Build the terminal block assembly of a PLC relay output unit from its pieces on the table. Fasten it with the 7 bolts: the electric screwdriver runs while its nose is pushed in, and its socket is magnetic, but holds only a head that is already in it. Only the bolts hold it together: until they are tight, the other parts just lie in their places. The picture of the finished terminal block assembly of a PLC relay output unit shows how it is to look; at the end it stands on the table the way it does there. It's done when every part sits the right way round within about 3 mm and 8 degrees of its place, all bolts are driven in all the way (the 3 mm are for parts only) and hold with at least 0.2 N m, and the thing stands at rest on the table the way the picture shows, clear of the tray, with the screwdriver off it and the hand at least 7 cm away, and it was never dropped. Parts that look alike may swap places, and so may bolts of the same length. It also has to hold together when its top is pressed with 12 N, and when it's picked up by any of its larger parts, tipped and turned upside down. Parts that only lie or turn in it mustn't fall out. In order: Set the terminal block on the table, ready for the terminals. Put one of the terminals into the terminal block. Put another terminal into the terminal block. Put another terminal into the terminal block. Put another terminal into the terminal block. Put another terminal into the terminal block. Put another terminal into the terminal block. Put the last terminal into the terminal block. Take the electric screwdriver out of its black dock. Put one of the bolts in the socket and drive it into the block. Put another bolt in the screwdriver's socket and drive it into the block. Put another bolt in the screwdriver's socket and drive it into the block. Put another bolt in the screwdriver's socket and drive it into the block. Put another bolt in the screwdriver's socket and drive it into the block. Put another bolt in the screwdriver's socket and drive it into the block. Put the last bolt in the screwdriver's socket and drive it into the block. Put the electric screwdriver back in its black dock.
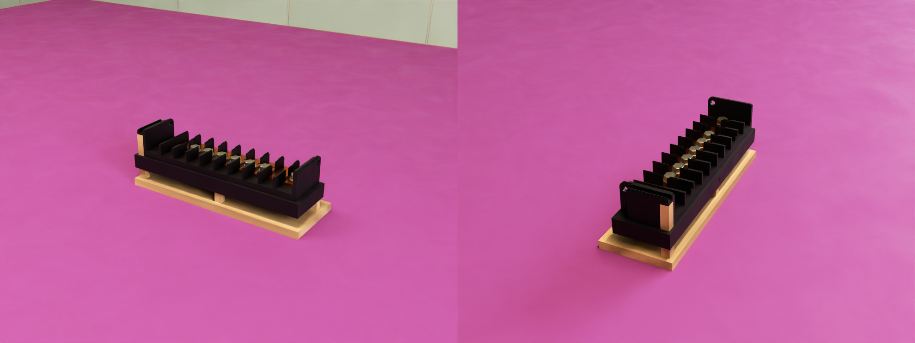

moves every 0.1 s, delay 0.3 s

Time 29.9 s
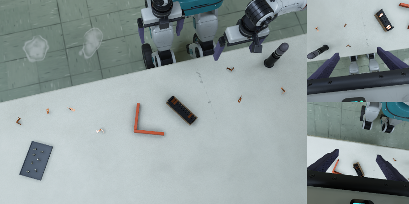C574 R505753387500600500597500525128e438681418 L574749368499600499403499474128e630711407

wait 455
B500500499
R499500501 L498500499 B500500494
R496500502500501500500 L495500498500501500500 B500500486
R492500503500503500500 L491500498500503500500 B500500479
R490500504500503500500 L488500498500503500500 B500500472
R491500505500503500500 L487500498500503500500 B500500464
R491500505500503500500 L488500498500503500500 B500500458
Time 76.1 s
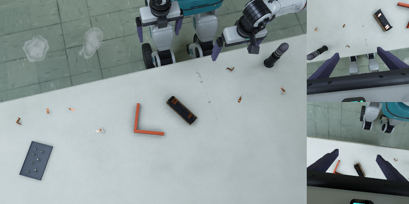C574 R500753389500600500598500519128e434682423 L568749366499600499402499480128e626711403

R491500505500503500500 L488500498500503500500 B500500452
R492500505500503500500 L489500499499503500500 B500500446
R493500506500503500500 L489500500499503500500 B500500440
R494500506500503500500 L490499500500503500500 B500500435
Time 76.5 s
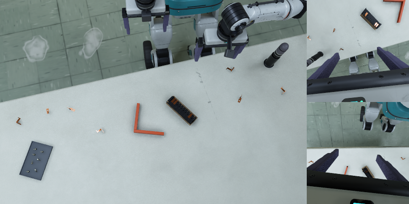C574 R488753396500600500600500504128e425685440 L552749364499600499400499495128e611710392

R494500505 L491500501500503500500 B500500431
R495500505501502501500 L493500501 B500500428
R497500505 L493500501500501500500 B500500425
R498500504500501500500 L494500501500502500500 B500500422
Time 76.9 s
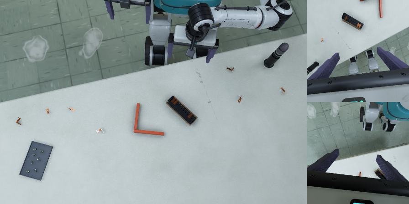C574 R472753411500600499598500481128e418688468 L526749364499600500402499519128e589710380

R497500504500502500500 L495500502 B500500420
R498500503 L496500502 B500500419
R499500502 L498500501499501501500 B500500419
L499500501 B500500419
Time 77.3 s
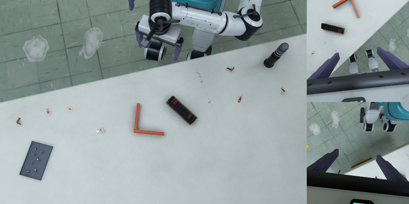C574 R458753431500600500590500456128e420689499 L498749372499600500410499544128e563710373

L500499501500500500500 B500500420
L501500500 B500500422
R501499499 L502500498 B500500424
R501499497500499500500 L502500497500499500500 B500500427
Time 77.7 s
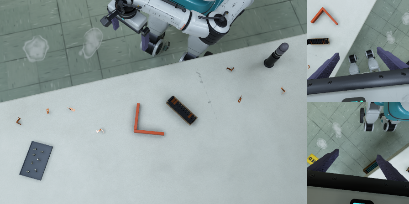C574 R450753457500600500573500432128e430690529 L471749389498600500426499568128e537710371

R500500496 L503500497 B500500431
R500500495500499500500 L504500496500498500500 B500500435
R500500494500498500500 L504500495 B500500439
R500500494500498500500 L504500494501498501500 B500500445
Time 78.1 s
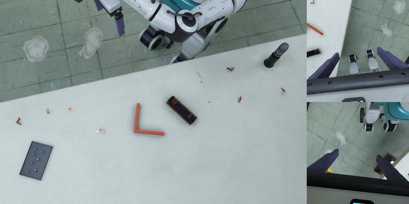C574 R449753475500600500559500419128e446689552 L456749404499600500441499581128e515710374

R499500493500498500500 L504500492500498500500 B500500451
R499500491500497500500 L505500491500497500500 B500500457
R499500491500497500500 L505500491500497500500 B500500464
R498500491500497500500 L505500490500497500500 B500500471
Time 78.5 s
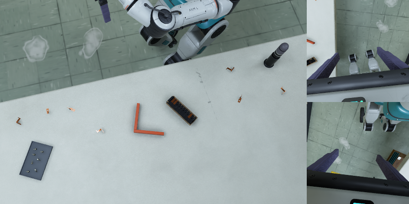C574 R450753491500600500544500410128e461687565 L446749420499600501455499590128e499710377

R498500491500497500500 L505500489500497500500 B500500478
R498500490500497500500 L505500489500497500500 B500500485
R497500489500497501500 L506501489500497500500e507499489 B500500493
R497500490500497500500 L506501489500497500500 B503500498
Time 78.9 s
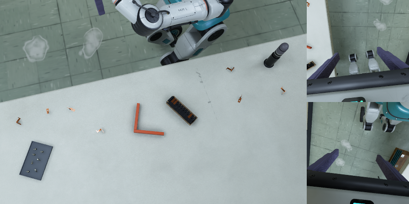C574 R451753496500600500540500408128e468684568 L443749424498600501460499591128e493711377

R498499492500497500500 L505500491500498500500 B510500500
R498500494 L502500494501498499500 B520500500
R498501496 L500501496 B530500501
B539500501
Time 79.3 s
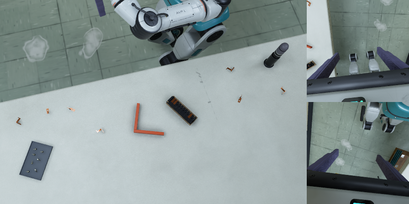C574 R449753492500600500543500410128e466682564 L444749421498600500457499590128e492711373

B547500501
B553500500
B559500500
L500500499 B563500501
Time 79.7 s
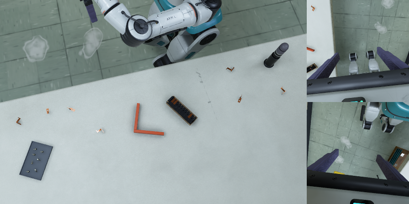C574 R437753485499600500543500410128e451681556 L432749413499600501456498590128e478711365

R499500499 B565500501
B566500501
B566500501
B564500501
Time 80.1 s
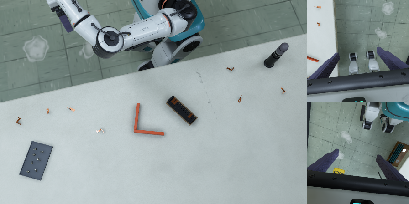C574 R412753473500600500543500410128e426681544 L408749401499600501455498590128e453711353

B560500501
B555500501
B549500501
R501500500 B542500501
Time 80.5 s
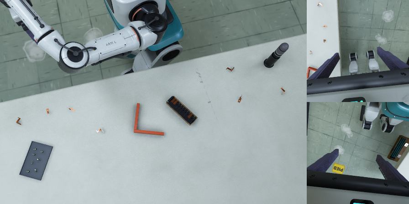C574 R386753460500600500544500410128e400681531 L381749388499600501455498589128e428711340

B533500501
R501500501 L501499501 B524500500
B514500500
hold
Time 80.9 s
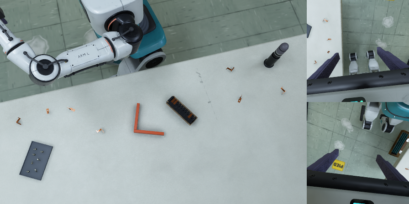C574 R367753450500600500544500410128e382681522 L363749379499600501455498589128e411711332

R501499500500499500500 L502500499 B500500504
R501499497 L503500497499499501500 B500500511
R499500492500498500500 L503500492500498500500 B501500520
R498501490500497500500 L505500489500497500500 B501500527
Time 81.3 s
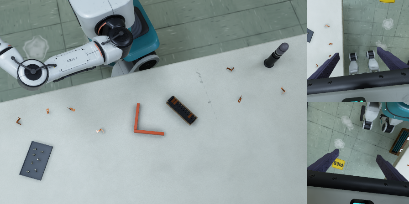C574 R362753448500600500544500410128e378681520 L358749377499600501455499589128e408711330

R499500489500497500500 L507500489500497500500 B500500534
R500499490500497500500 L507500490500497500500 B500500541
R499500490500497500500 L507500491500497500500 B500500547
R499500490500497500500 L507500491500497500500 B500500553
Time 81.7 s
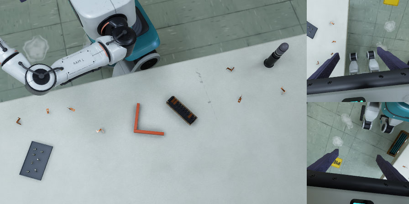C574 R361753437500600500555500417128e370679510 L366749365498600500444499583128e419712323

R501500491500497500500 L507500492500497500500 B500500558
R502500492499497501500 L508500493500497500500 B500500564
R501500492499498500500 L507500494 B500500568
R501500493500498500500 L507500495500498500500 B500500572
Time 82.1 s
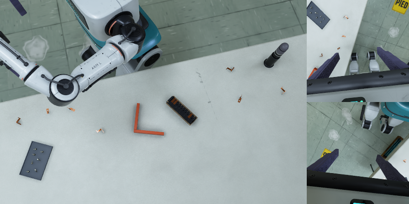C574 R361753420500600501569500428128e358678491 L379749350498600500430499572128e440712316

R502500494500498500500 L506500496 B500500575
R502500495500498500500 L505499497500498500500 B500500578
R502500496 L504499498 B500500579
R501500497500499500500 L504500499500499499500 B500500580
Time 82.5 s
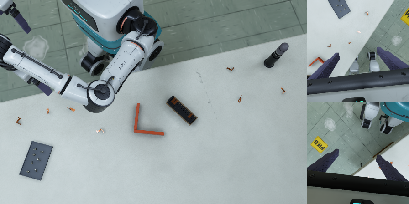C574 R368753394500600500587500450128e348677465 L404749332498600499413498549128e469713314

R501500498 L503500499 B500500581
L502500499500499500500 B500500581
R500500500499500500500 L501500500 B500500580
L499500501 B500500578
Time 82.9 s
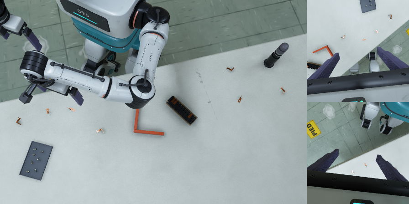C574 R379753375500600501596501472128e343676436 L428749324499600499404499528128e499713321

R499500502 L497500501500501500500 B500500576
R498500502500501500500 L496500500 B500500573
R496500502 L496500500500501500500 B500500569
R495500503500502500500 L494500500500502500500 B500500564
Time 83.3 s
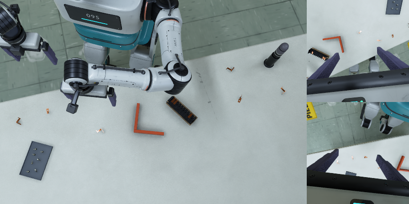C574 R397753357500600500600500499128e345676409 L458749321499600499400499500128e524713336

R495500504500502500500 L492499499500502500500 B500500559
R494500504500502500500 L492500499500502500500 B500500553
R493500503500502500500 L492500498500502500500 B500500548
R493500503500503500500 L491500498500503500500 B500500542
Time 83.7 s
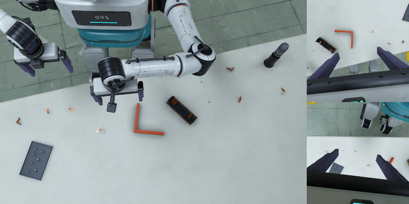C574 R411753348499600500599501517128e350677389 L478749323499600499402498482128e539713351

R492500504500503500500 L490500497500503500500 B500500535
R491500504500503500500 L489500497500503500500 B500500527
R490500504500503500500 L488500497500503499500 B500500520
R490500504500503500500 L488500496500503499500 B500500513
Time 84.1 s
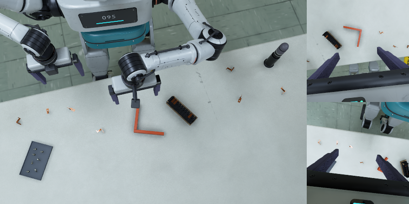C574 R419753344499600500597501526128e353678378 L488749326499600499404498473128e546713361

R491500504500503500500 L488500496500503500500e490495497 B501500505
R491500504500503500500 L488500497500503500500 B507500501
R492500503500502500500 L491500497500503500500 B516500500
R495501500 L495501496 B520500500
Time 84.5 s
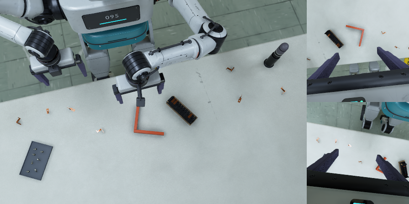C574 R419753344500600500597500526128e351680376 L488749326499600499404499473128e544711363

R499501499501501500500 B513500500
hold
hold
hold
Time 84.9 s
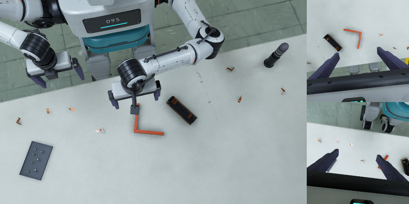C574 R418754338500600500597500523128e350681371 L486749318499600499403499476128e543711356

hold
hold
hold
hold
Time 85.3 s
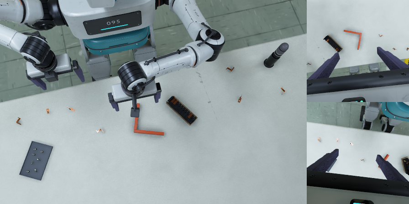C574 R418753339500600500597500523128e350681371 L486749319499600499403499476128e543711356

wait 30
L500500500500501500460
L503503500500504500460e504497503
L506507501500509500460e509494506
L511512501500517500460e515494508
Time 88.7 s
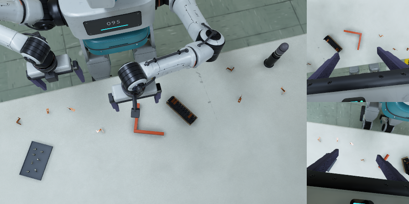C574 R418753339500600500597500523128e350681371 L486749319499600499403499476128e543711356

L516518502499524500468e519495510
L519523503500530499500e522496513
L521525504500533499500e522500512
L522526504500535500500
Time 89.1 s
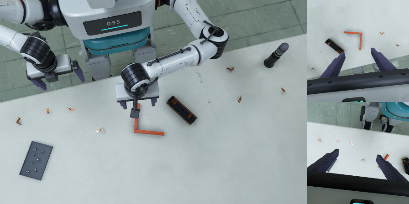C574 R418753339500600500597500523128e350681371 L490753319499600499400499496088e549709360

L523527504500535500500
L523527504500535499500
L523526505500535499500e520516509
L523526506501535499500
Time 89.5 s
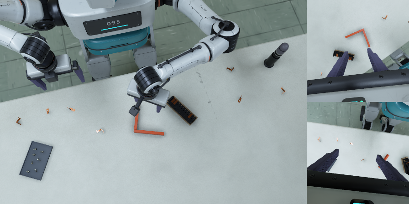C574 R418753339500600500597500523128e350681371 L500765320499600499411500546064e559713364

L523526506501536499500
L522526506501536499500
L521525506500535500500
L521526506500535500500e516513515
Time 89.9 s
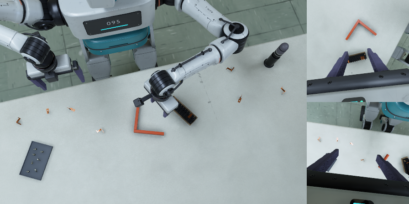C574 R418753339500600500597500523128e350681371 L510777322499600500448500585064e568721369

L521526506501535500500
L520525506501535500500
L521525507501535500500
L520525508500534500500
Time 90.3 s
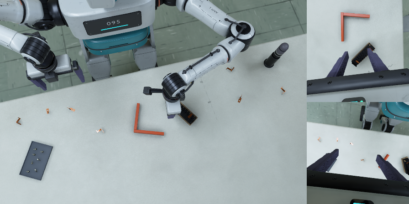C574 R418753339500600500597500523128e350682371 L519788324499600500500500600064e576728375

L518523508500531500500
L514518505500524500500
L510512504500517500500
L505506503500510500500
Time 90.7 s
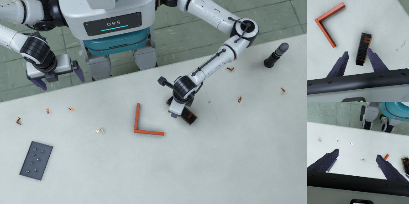C574 R418753339500600500597500523128e350682371 L527799327500600501550499587064e581734382

L502502501500504500500
hold
hold
L500500500500500500500
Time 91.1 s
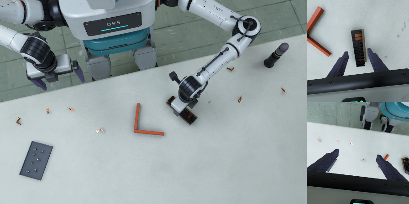C574 R418753339500600500597500523128e350682371 L531804329500600501568499573064e583736385

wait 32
R501500500500502499500
R502500500500504497500
R503500499501507495500e495502506
R505499499502510493500
R507498498502512491500e492503510
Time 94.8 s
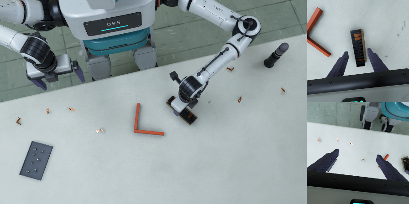C574 R418753339501600500598499521128e350683371 L531804329500600502569499573064e583736385

R508497497502514488500e490504513
R510495496502517486500e488507514
R511494494503519485500e487509514
R512491492505521483500e486510514
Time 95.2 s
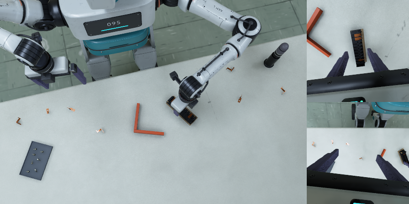C574 R420753338514599502599486505128e346684376 L531804329499600502569499573064e583736385

R514488490506523481500e485512515
R515485487507524478500e484515515
R514482484508525476500e484518516
R512478481510526475500e484520515
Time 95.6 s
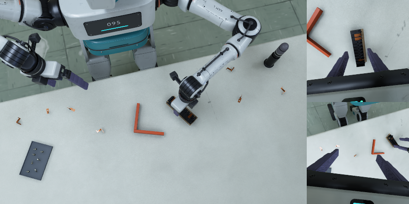C574 R425749335538592500589463473128e340689382 L531804329499600502569499573064e583736385

R511475479512527473500e484522513
R509472476514527471500
R505470473516526470500e486526509
R501470470518525469500
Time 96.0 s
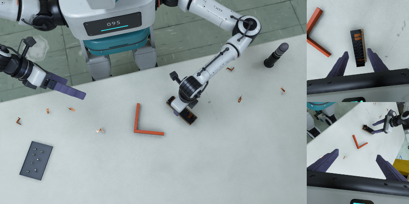C574 R431741328568573491552443437128e333697388 L531804329499600502569499573064e583736385

R497471468520523468500
R493473467522522467500e490529501
R490477466524521467500
R489482465525519468500e493528495
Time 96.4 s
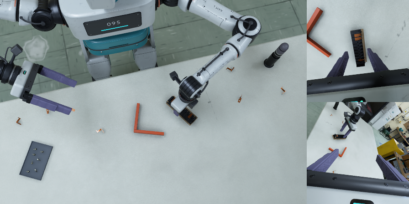C574 R433728316588539474495453412128e327709391 L531804329499600502569499573064e583736385

R488489465526517468500
R488496465527515469500e497527489
R489503466528513471500
R492509468528512472500
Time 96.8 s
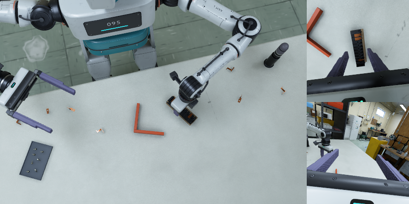C574 R429718301589507455455502411128e324722389 L531804329499600501569499573064e583736385

R495517470528511474500
R499522473528510477500
R502526476528509480500
R504531480527508482500
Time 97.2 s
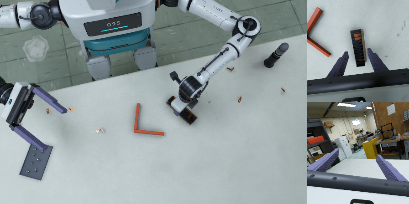C574 R425722284577493436455565439128e324731383 L531804329500600501569499573064e583737385

R506533484525508484500e505506482
R507534487524508487500
R507534491523508489500e506501483
R506536494521507491500e506498485 Le500502500
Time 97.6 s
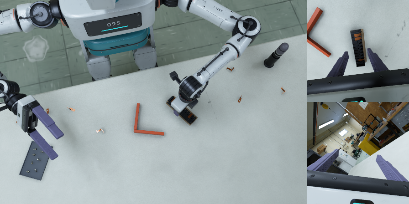C574 R426733275568501427470592473128e326736374 L531804329500600502569499573064e583736385

R505532496518507493500e505497486
R504531497517507495500
R503528499515506496500e505497488
R501525501513506498500
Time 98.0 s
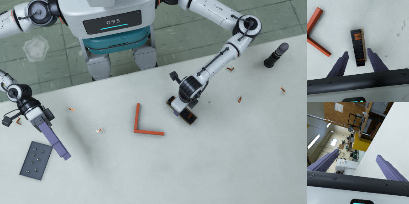C574 R429748271561516422485599508128e328736367 L531804329500600502569499573064e583736385

R500520501511505499500e504495492
R500518502509504499500 Le500503500
R499513501506503499500e502496495
R500509501505502500500
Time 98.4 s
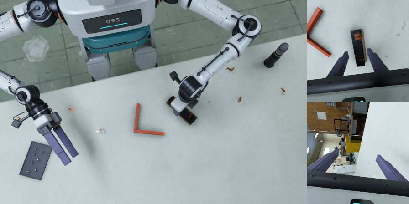C574 R430760271554530422492595531128e331735363 L531804329500600502569499573064e583735385

R500503500503502500500
hold
hold
hold
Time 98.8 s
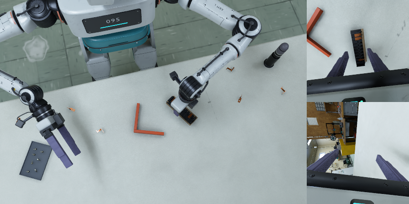C574 R430765271551537422495592540128e331734361 L531804329500600502569499573064e583735385

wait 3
R500500501500500499460
R499502501503502497460
R498503502506505494460
R497505503511508488460
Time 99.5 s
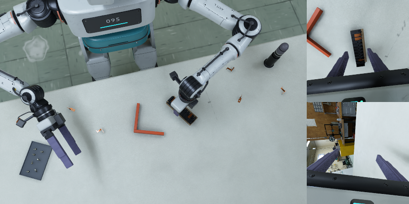C574 R430765271551537422495591540128e331734361 L531804329500600502569499573064e583735385

R495508504516512483460
R493509506518515480460
R493510507520517479460
R494510507521518478474
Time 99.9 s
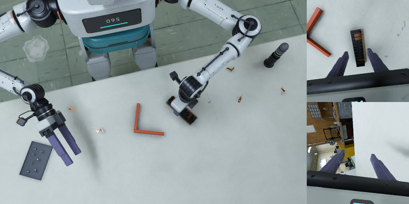C574 R428768273548541423517582554059e331735362 L531804329500600502569499573064e583735385

R495511508521518478500
R494510508520519478500
R494510508520520479500
R495511508520520479500
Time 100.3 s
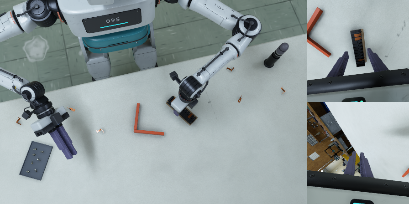C574 R425773276543550425557550566014e331735362 L531804329500600502569499573064e583735385

R495511509520520479500
R494510509520521480500
R494510509520522480500
R495510510519522481500
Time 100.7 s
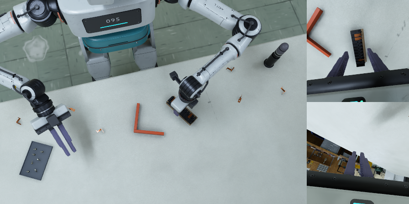C574 R423777279538559429583513555014e331736362 L531804329500600502569499573064e583735385

R495510510519523481500
R495510510519523482500
R494511510519524483500e500497499
R495511510519524483500
